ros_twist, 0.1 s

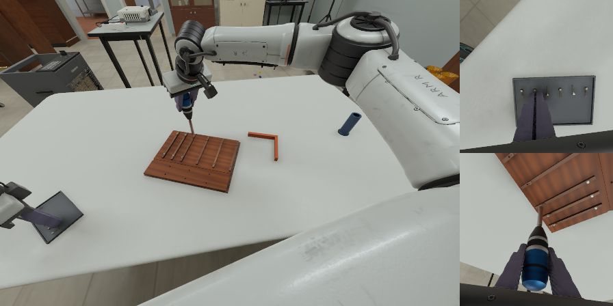R 666 -41 172, 50 17 -85, -31 95 0, 37. L 446 417 15, 0 0 -100, 72 70 0, 2. Base. Head -20 50. Camera 142 -26 492, 60 -22 -77, -34 -94 0

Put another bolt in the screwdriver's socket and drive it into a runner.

right_twist: {linear: {x: -0.003, y: 0.001, z: -0.006}, angular: {x: 0.00, y: 0.00, z: 0.00}}
right_gripper: {position: 0.027}
left_twist: {linear: {x: 0.000, y: 0.000, z: 0.025}, angular: {x: 0.00, y: 0.00, z: 0.00}}
left_gripper: {position: 0.000}
cmd_vel: {linear: {x: 0.000, y: 0.000}, angular: {z: 0.00}}
head: {pan: 0.00, tilt: 0.00}
